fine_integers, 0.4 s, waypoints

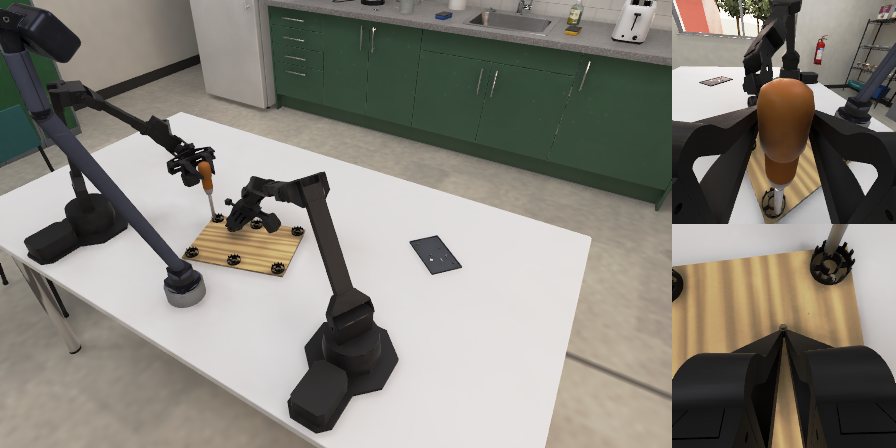R 254 64 782, -14 51 -85, 97 25 -1, 2. L 275 150 939, -27 -95 -13, -96 27 0, 37. Camera -491 -757 1633, 68 40 -62, 52 -86 0
25352,6426,78209,-16254,-20963,-4557,167,27536,14975,93936,10853,-14265,9511,3652

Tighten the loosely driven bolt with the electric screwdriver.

25348,6361,78213,-16359,-20870,-4569,0,27511,14972,93929,10794,-14231,9526,3239
